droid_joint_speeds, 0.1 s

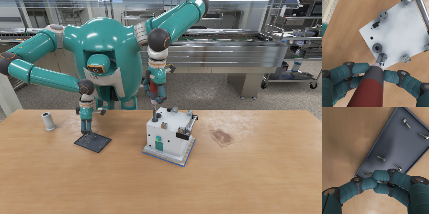R joints 93 32 -93 107 -108 80 -93, 386 -36 33, 10 -14 -99, 98 19 8, 0, tips 0 -6 129, 12 4 130, -12 4 130. L joints 131 80 -120 103 -58 76 68, 438 296 252, -12 -7 -99, 83 54 -14, 21, tips 0 20 129, 12 -17 130, -12 -21 129. Torso joints 460. Base. Camera 1057 322 607, -84 0 -54, 0 100 0

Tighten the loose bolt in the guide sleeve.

[0.00, 0.00, 0.00, 0.01, 0.00, 0.00, 0.00, 1.00, 0.000, 0.000, 0.000, 0.000, 0.000, 0.000, 0.000, 0.000, 0.000, 0.00, 0.00, 0.00, 0.02, -0.01, -0.01, 0.01, 0.95, 0.000, 0.000, 0.000, 0.000, 0.000, 0.000, 0.000, 0.000, 0.000, 0.000, 0.000, 0.000, 0.00]
